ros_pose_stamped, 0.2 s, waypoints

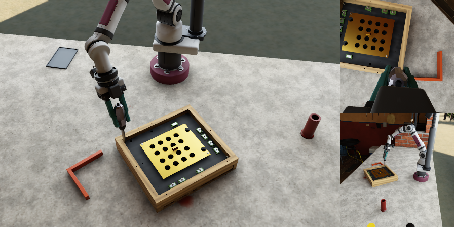R 456 -86 169, 24 25 -94, 70 -71 -1, 29. Camera 1135 169 966, -67 -10 -73, -15 99 0
pose: {position: {x: 0.4559, y: -0.0859, z: 0.1687}, orientation: {x: -0.912, y: -0.371, z: -0.161, w: 0.070}}
gripper: {position: 0.0292}

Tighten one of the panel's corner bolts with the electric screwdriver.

pose: {position: {x: 0.4555, y: -0.0866, z: 0.1654}, orientation: {x: -0.912, y: -0.373, z: -0.157, w: 0.067}}
gripper: {position: 0.0000}
